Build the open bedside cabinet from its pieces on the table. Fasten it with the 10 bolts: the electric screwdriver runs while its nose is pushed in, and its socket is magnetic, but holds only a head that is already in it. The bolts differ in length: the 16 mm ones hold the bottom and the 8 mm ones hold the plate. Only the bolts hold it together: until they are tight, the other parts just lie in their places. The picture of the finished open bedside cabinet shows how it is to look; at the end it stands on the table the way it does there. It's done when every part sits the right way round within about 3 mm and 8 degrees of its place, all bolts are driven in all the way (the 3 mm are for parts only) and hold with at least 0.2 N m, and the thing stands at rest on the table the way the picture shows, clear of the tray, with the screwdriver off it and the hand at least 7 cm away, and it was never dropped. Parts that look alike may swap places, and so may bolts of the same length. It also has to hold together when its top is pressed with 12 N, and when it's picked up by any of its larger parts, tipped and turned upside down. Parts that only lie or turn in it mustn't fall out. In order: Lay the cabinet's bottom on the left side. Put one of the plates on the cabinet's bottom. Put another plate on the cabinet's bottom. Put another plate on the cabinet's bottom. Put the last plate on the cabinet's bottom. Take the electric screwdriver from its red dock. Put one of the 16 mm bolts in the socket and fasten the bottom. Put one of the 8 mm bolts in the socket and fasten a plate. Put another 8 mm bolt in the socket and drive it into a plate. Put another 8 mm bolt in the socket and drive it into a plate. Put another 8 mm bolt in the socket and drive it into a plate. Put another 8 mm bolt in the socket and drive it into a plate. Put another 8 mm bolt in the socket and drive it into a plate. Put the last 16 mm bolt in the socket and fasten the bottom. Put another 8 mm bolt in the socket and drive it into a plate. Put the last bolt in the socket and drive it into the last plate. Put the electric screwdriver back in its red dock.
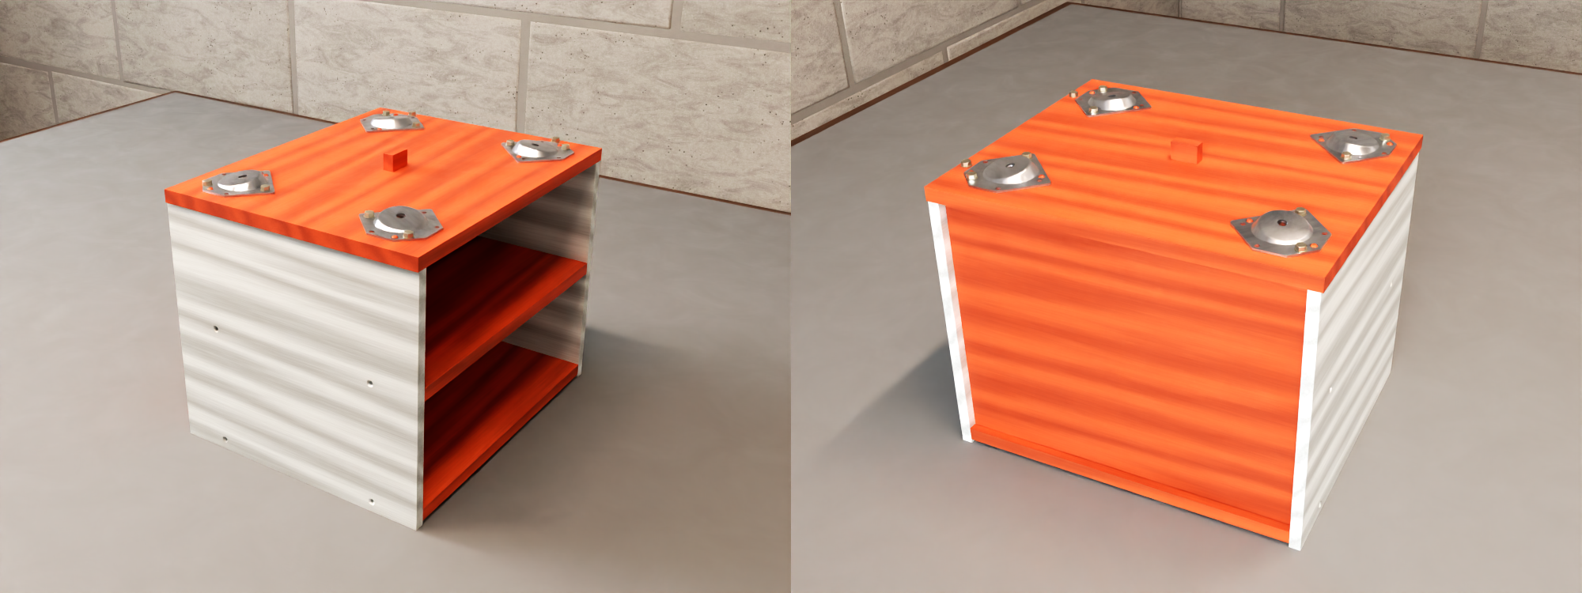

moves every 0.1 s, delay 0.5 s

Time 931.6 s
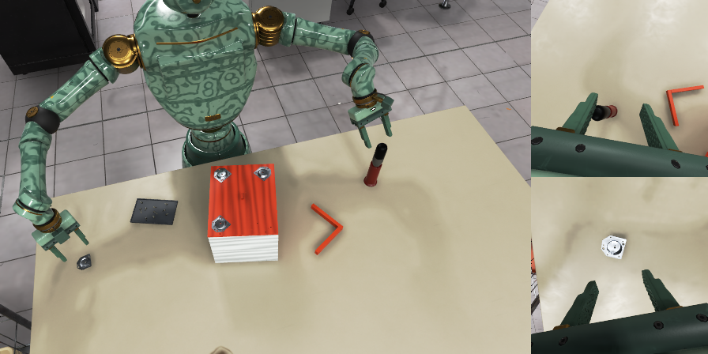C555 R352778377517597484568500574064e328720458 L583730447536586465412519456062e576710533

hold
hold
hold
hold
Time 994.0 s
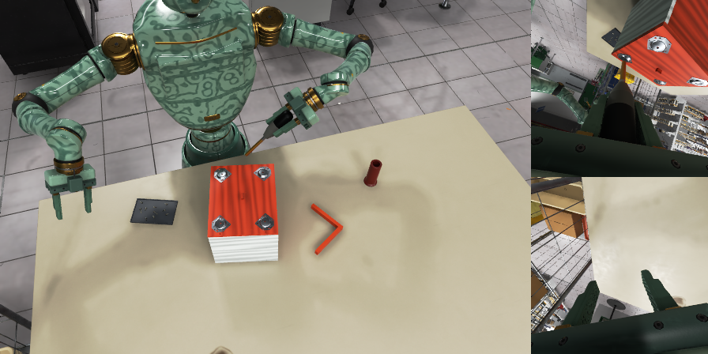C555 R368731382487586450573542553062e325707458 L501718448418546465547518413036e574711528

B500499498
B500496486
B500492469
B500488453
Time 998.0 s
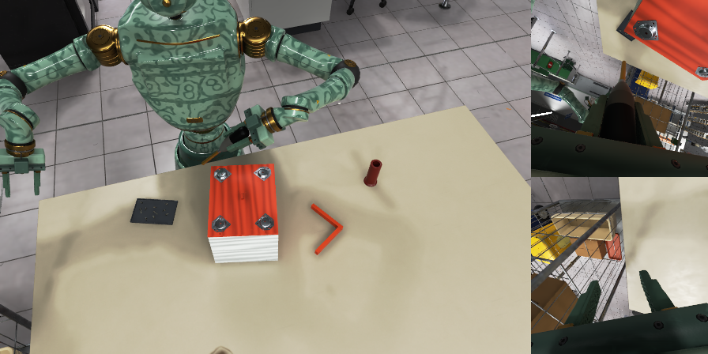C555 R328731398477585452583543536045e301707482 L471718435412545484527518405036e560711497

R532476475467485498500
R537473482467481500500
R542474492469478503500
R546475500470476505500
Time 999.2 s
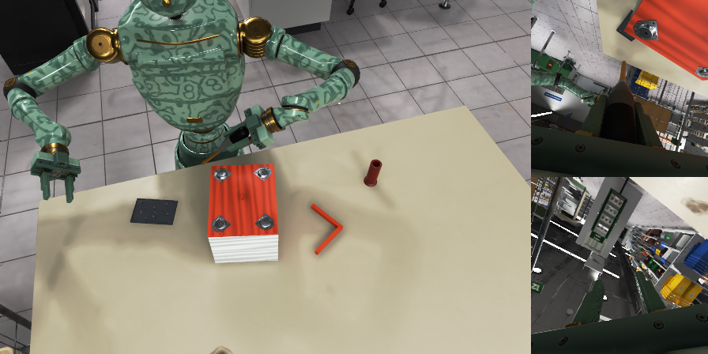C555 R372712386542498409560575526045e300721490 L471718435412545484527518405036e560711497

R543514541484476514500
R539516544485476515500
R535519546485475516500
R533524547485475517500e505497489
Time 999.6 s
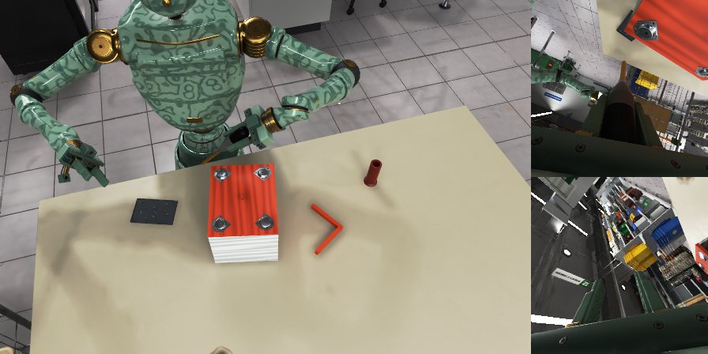C555 R393713401573488432535591521045e302727490 L471718435412545484527518405036e560711497

R529531542486476520500
R525538537488478523500
R517544529488479527500
R508546521488481530500
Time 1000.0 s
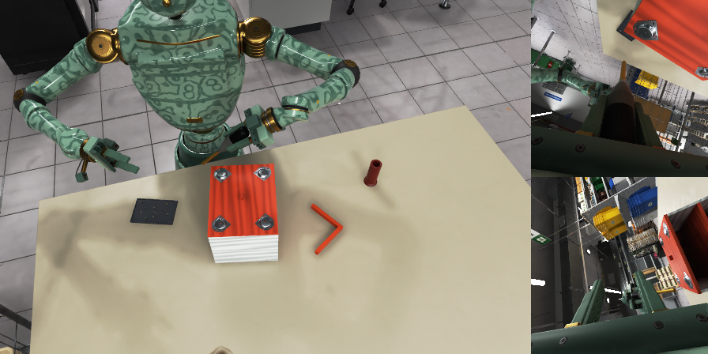C555 R410720420593494464509599506045e304728487 L471718435412545484527518405036e560711497

R501546516488482531500
R495546514488482531500
R489542509488483531500
R485536503488483531500
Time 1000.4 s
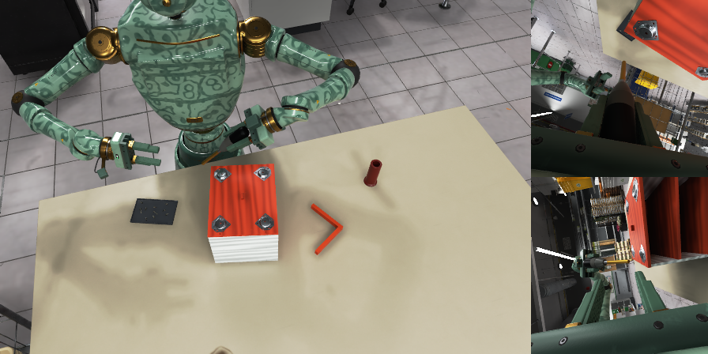C555 R420736436598521494478596485045e307723479 L471718435412545484527518405036e559711497

R481530497488483531500
R478524492488483530500
R475515487488483530500
R474508482488483531500
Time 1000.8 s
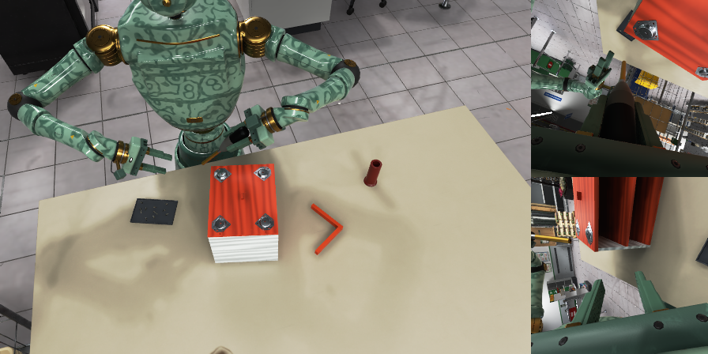C555 R419756442578562510447574458045e312716469 L471718435412545484527518405036e559711497

R475501480489484528500
R478497482491487523500
R483496486493491517500
R489496490495493512500
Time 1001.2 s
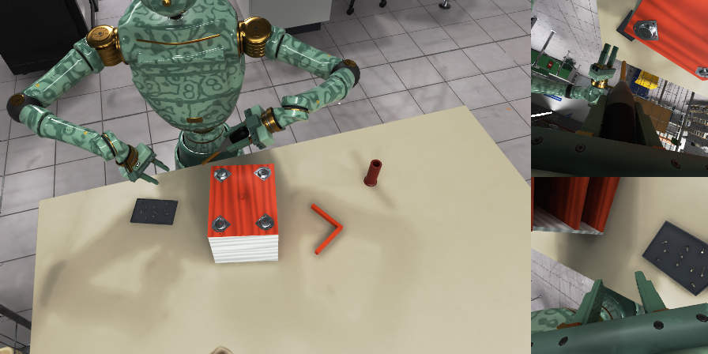C555 R409767438541590511436537433045e321707459 L471718435412545484527518405036e559711497

R495497494498496507500
hold
hold
hold
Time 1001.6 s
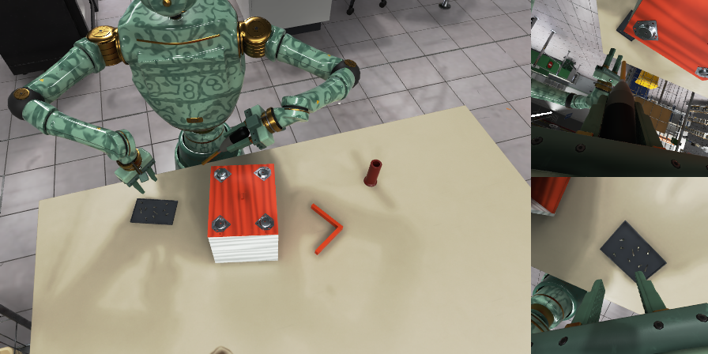C555 R399768430507600502443506418045e330696453 L471718435412545484527518405036e559711497

hold
hold
hold
hold
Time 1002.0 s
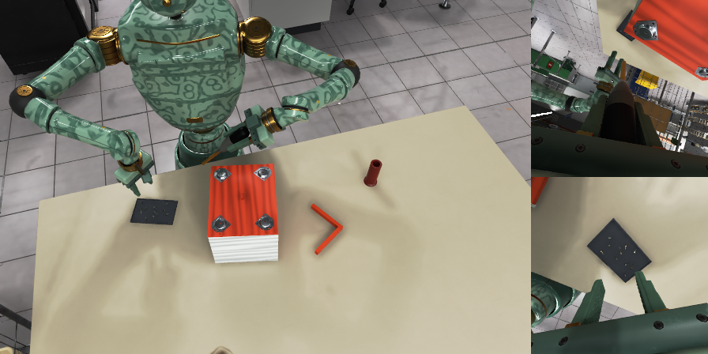C555 R398767428501600500445501416045e333694451 L471718435412545484527518405036e559711497

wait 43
R500499501499500500470
R500502500499494500500
R501506499500486500500
R502509498500477500500
R501511497500468500500
R501512497500463500500
R501512497500461499500
R501511497500461499500
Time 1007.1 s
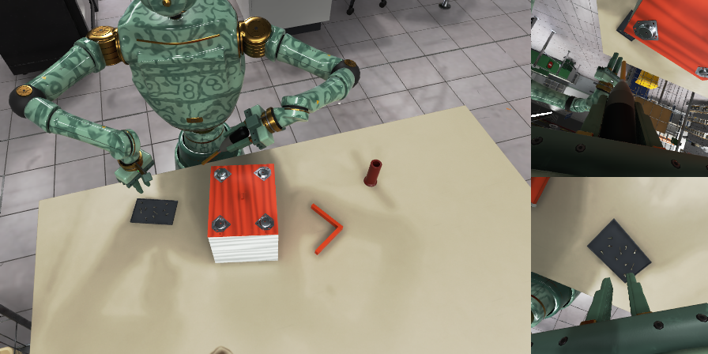C555 R398768428501600499451500413015e333694451 L471718435412545484527518405036e559711497

R501511498500461500500
R502511498500460500500
R502511497500460500500
R502511496500461500500
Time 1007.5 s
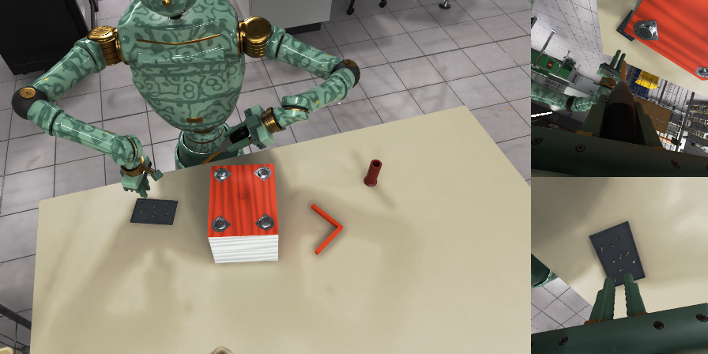C555 R399773427501600500497500400015e335695450 L471718435412545484527518405036e559711497

R502511497500461500500
R501511498500460500500
R500511498500460500500
R501511498500461499500
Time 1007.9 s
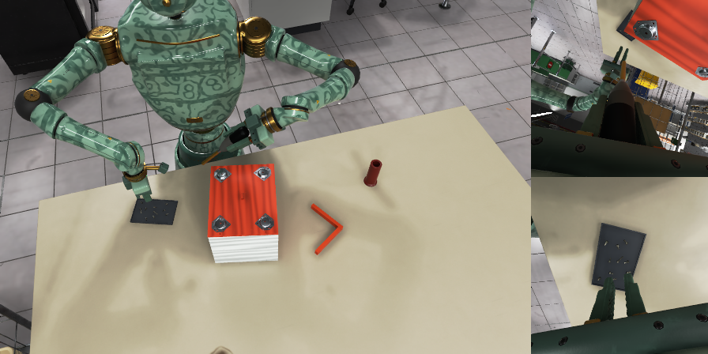C555 R399778425501600502553501415015e338695449 L471718435412545484527518405036e559711497

R501511498500460499500
R501512497499462500500
R501513496499464500500
R501511496500470500500
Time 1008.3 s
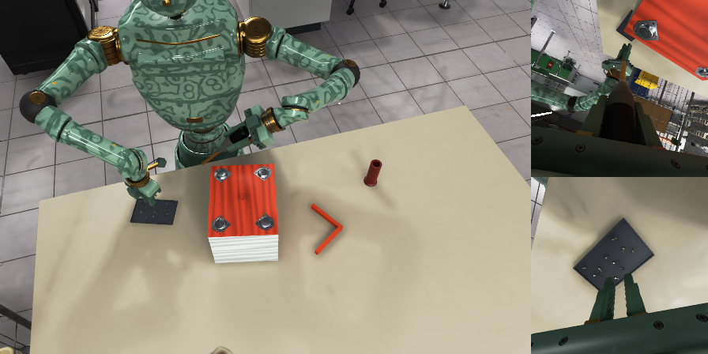C555 R400783423500600502591501459015e341696448 L471718435412545484527518405036e559711497

R500508498500478500500
R500504499500487500500
R500501500
hold
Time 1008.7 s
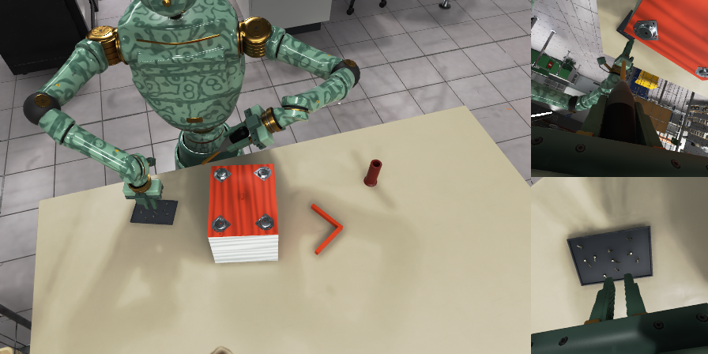C555 R401788421499600502599500516015e344697446 L471718435412545484527518405036e559711497

hold
hold
hold
hold
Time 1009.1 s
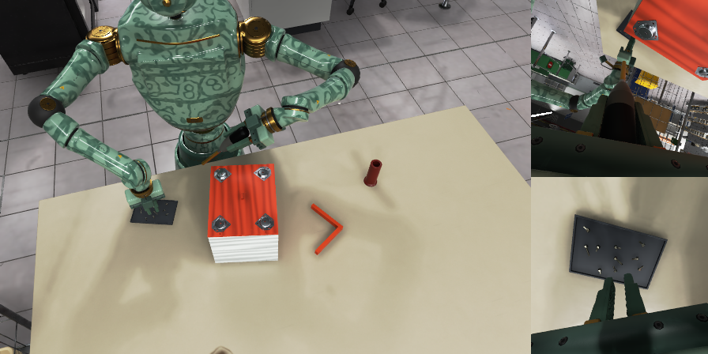C555 R401792420499600502590500543015e345698446 L471718435412545484527518405036e559711497

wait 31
R499504504499500500503
R498512510
R496518514500500500495
R496520514
R497517510
R499511505
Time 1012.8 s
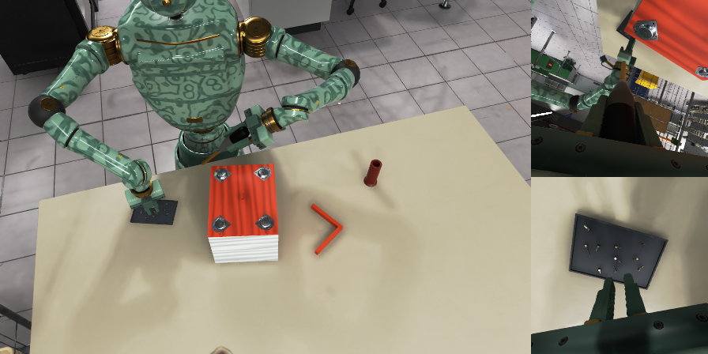C555 R401792420499600502590500543015e345698446 L471718435412545484527518405036e559711497

R499506502
hold
R500500500
hold
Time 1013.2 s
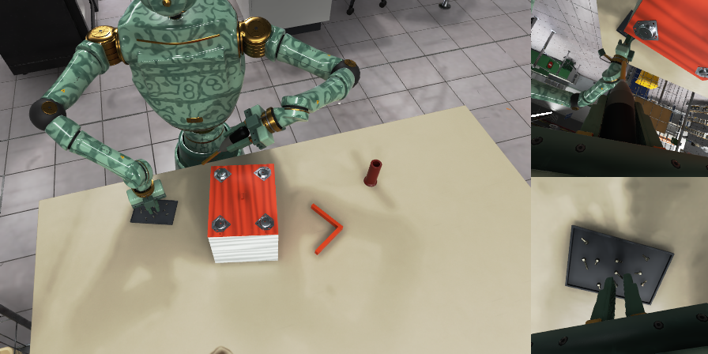C555 R399800425499600502590500543013e344703446 L471718435412545484527518405036e559711497

hold
hold
R500500501500499500496
hold
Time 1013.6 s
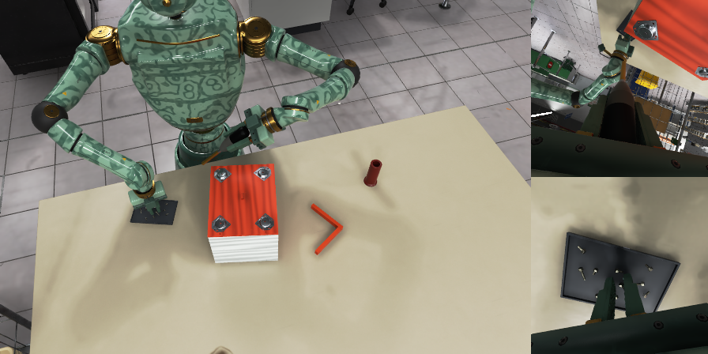C555 R399802426499600501590500543013e345704446 L471718435412545484527518405036e559711497

R500499501500500500497
hold
R499499500
hold
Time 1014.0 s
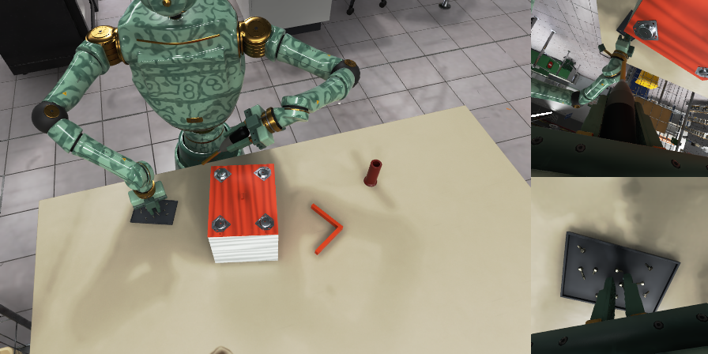C555 R399802426499600501590500543013e345704446 L471718435412545484527518405036e559711497

R500500500500500500497
R500500501500500500505
hold
hold
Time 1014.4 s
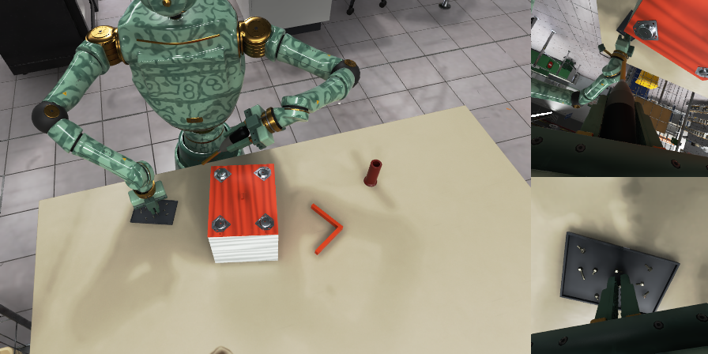C555 R399802426499600502590500543006e345704446 L471718435412545484527518405036e559711497

R500499500
hold
hold
hold
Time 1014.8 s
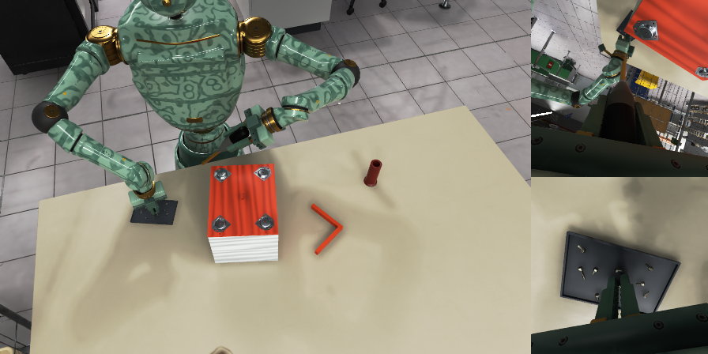C555 R399802426499600502590500543006e345704446 L471718435412545484527518405036e559711497

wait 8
R500499501500501500490
R499495501500504500500
R498491500499509500500
R498492500500519500500
R498496501500529500500
R498498501500535500500
R498499501500537500500
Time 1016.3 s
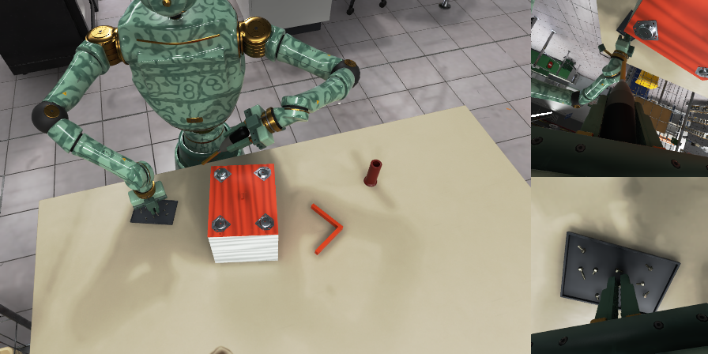C555 R399802426499600502591500542006e344704446 L471718435412545484527518405036e559711497

R498499501500537500500
R497499501500536500500
R497499501499537500500
R497499500499538500500
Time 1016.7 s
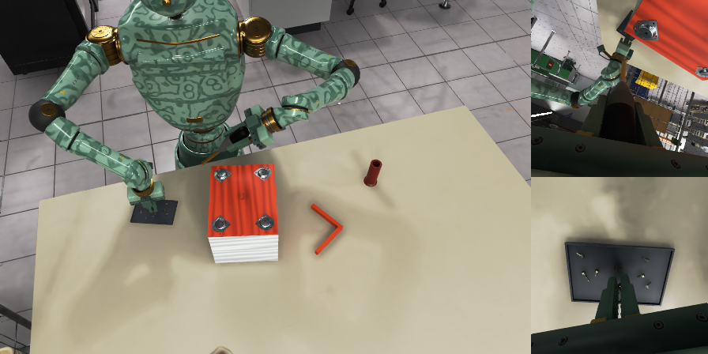C555 R398799426499600502599501510006e342704447 L471718435412545484527518405036e559711497

R498500500500536500500e496504502
R497501500500534500500
R498502500500528500500
R498503500499520500500
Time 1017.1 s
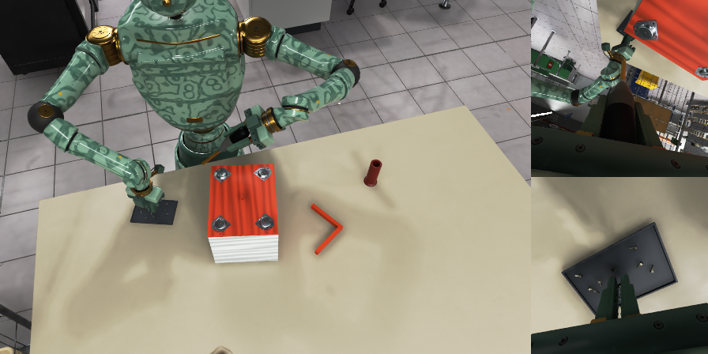C555 R397799426500600502590501456006e339707448 L471718435412545484527518405036e559711497

R499505500499511500500
R500506500
R500505500
R500502501500500500514
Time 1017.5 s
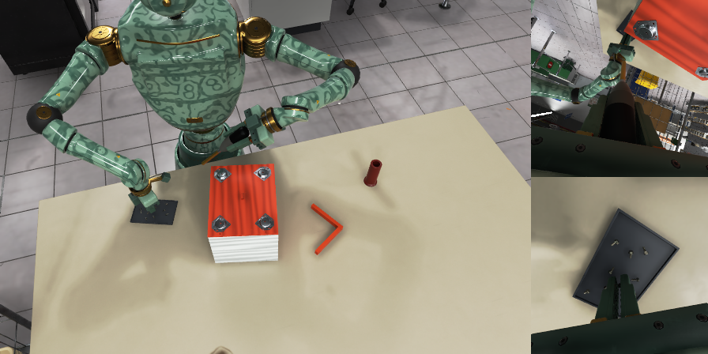C555 R396799427500600501556501417006e338709449 L471718435412545484527518405036e560711497

R500500501500500500505
hold
hold
R500499500
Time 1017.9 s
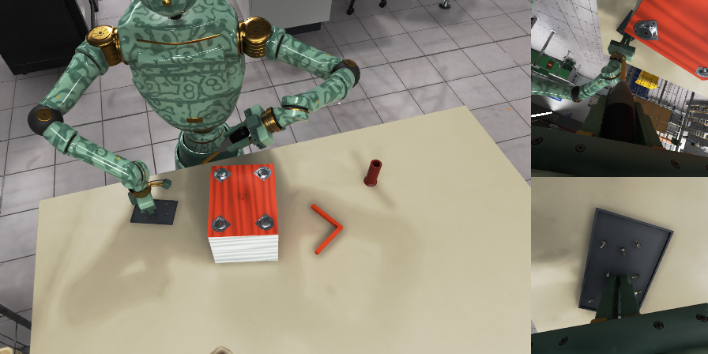C555 R395802427501600501543500410006e338711450 L471718435412545484527518405036e560711497

hold
R500499500500499500500
R498500499500494500500
R496500498500487500500
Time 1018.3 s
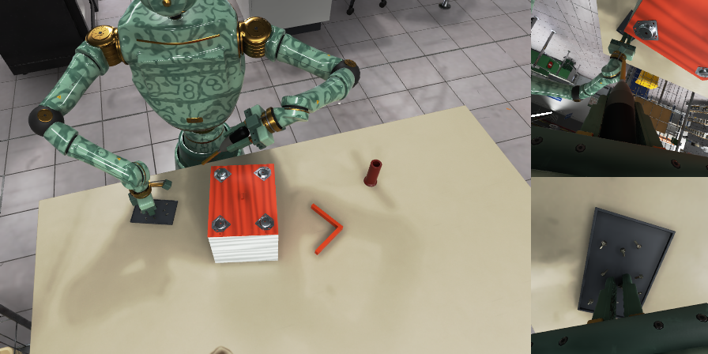C555 R395802427500600501543500410011e338711450 L471718435412545484527518405036e559711497

R495499496500483500500
R495499496500482500500
R496501497500486500500
R497502498500492500500
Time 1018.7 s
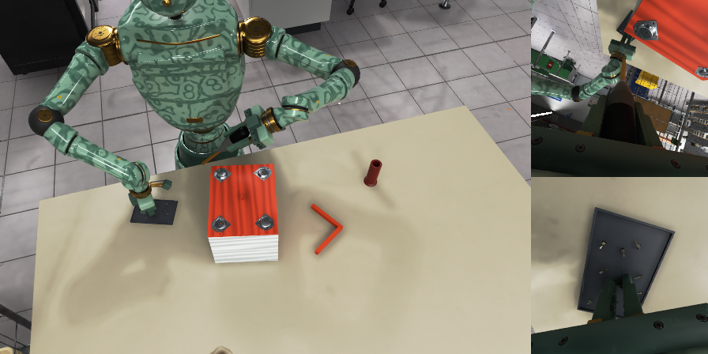C555 R395802426501600501545500411011e338711450 L471718435412545484527518405036e559711497

hold
hold
hold
hold
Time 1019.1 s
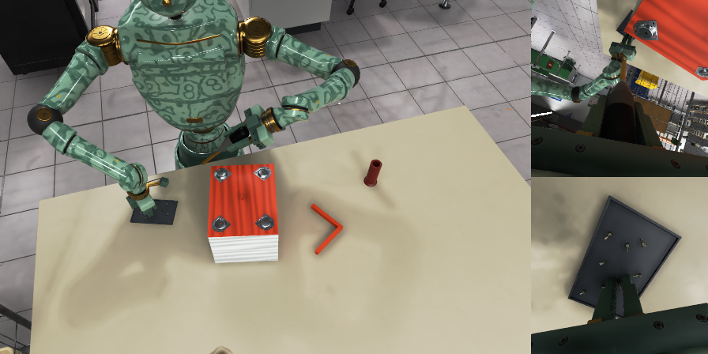C555 R393802425500600501565500424011e338709449 L471718435412545484527518405036e559711497

hold
hold
hold
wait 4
R499500500500500500497
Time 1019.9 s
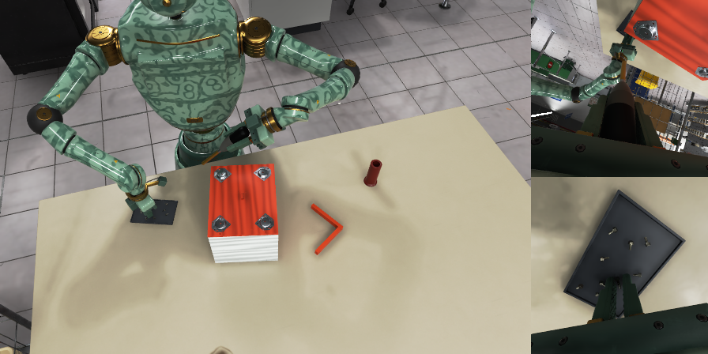C555 R393802424501600501568500427011e337709449 L471718435412545484527518405036e560711497

hold
hold
R500500501500500500497
hold
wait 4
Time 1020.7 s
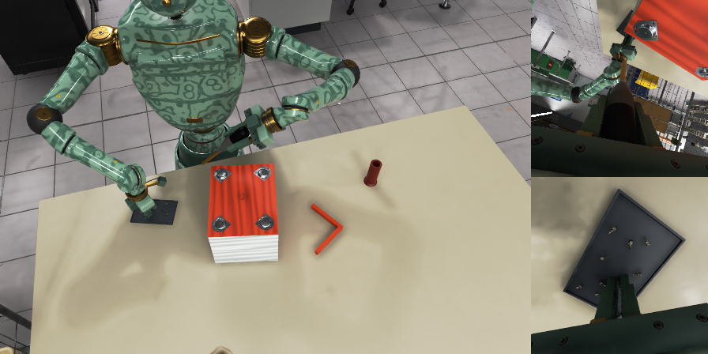C555 R393802424501600501568500427006e337709450 L471718435412545484527518405036e560711497

hold
hold
hold
R500500500500500500503
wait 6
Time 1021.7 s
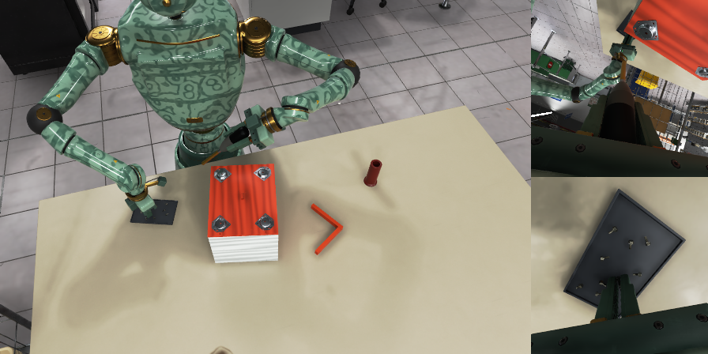C555 R393802424501600501568500427008e337709450 L471718435412545484527518405036e559711497

hold
hold
R499500500
R499500499
R498500499
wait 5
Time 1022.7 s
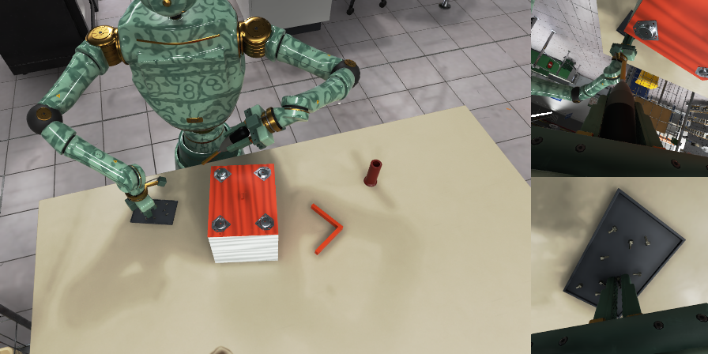C555 R393802424501600501568500427008e337709450 L471718435412545484527518405036e560711497

R500500500500500500497
hold
hold
hold
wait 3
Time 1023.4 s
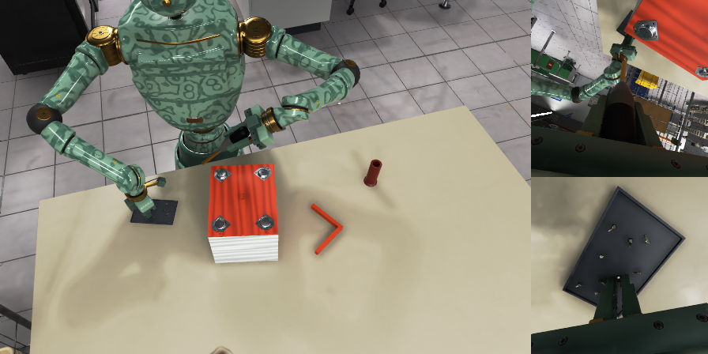C555 R393802423501600501568500427006e337709450 L471718435412545484527518405036e559711497

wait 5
R500498501
R500491501
R500481500500501500539
R503470501500504500500
R505462502500508500500
R506456503500511500500
R506454504500513500500
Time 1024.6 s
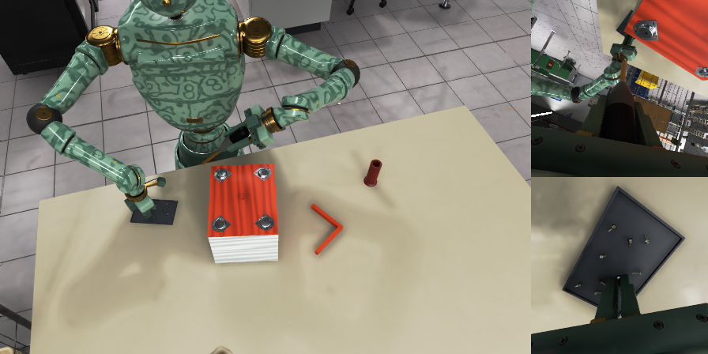C555 R393802424501600501568500427006e337709450 L471718435412545484527518405036e559711497

R506456505500513500500
R505461506501511500500
R504471506501507500500
R502482504500504500500
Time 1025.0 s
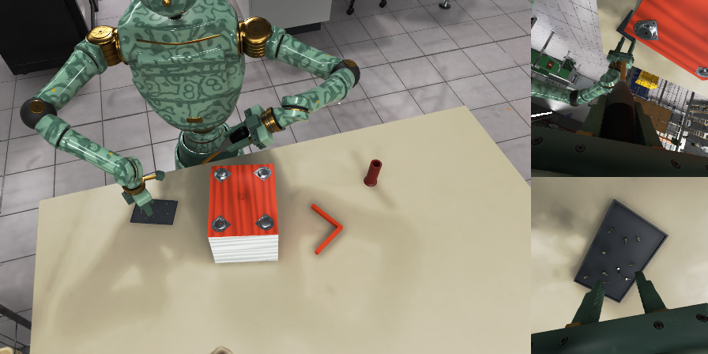C555 R394788424501600501562500421045e335700450 L471718435412545484527518405036e559711497

R501491502
hold
hold
hold
